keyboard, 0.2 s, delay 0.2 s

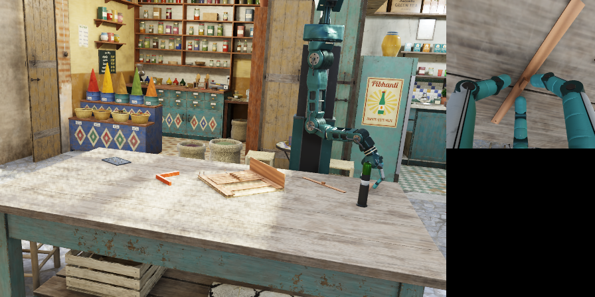R 745 570 1779, 0 100 0, -86 0 51, 35, tips 0 -25 152, 22 13 152, -22 13 152. Base. Camera 605, 1 23 97, 100 -5 0

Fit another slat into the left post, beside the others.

> d1 f5 x5 thumb 0 4 0 index -3 -1 0 middle 3 -1 0
